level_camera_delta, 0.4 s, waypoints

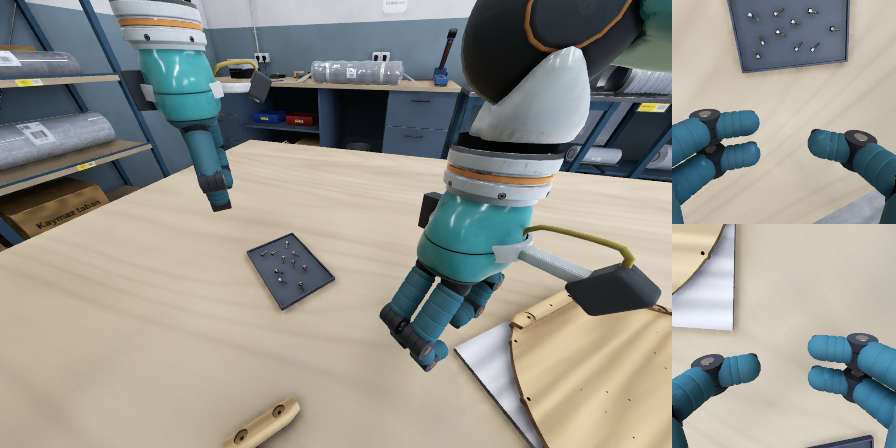R 103 217 114, -1 99 -16, -86 -9 -51, 29, tips 0 -24 129, 12 23 130, -12 23 130. L -145 138 248, -1 100 0, 46 1 -89, 30, tips 0 24 129, 12 -23 131, -12 -23 131. Base. Head 18 36. Camera 292, 0 59 81, 100 0 0

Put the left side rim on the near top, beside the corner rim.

R415497469503414510501t500500500i500500500m500500500 L500500500500501500501t500500500i500500500m500500501 B499500500 E499500
